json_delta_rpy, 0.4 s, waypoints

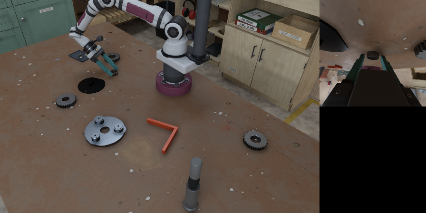R 160 -275 19, -36 61 -71, -87 -50 0, 50. Camera 737 746 758, -50 -57 -65, -75 66 0

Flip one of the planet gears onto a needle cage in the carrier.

{"arm": {"position": {"x": -1.8, "y": 0.6, "z": 34.6}, "rotation": {"roll": 0.0, "pitch": -0.1, "yaw": 0.0}}}
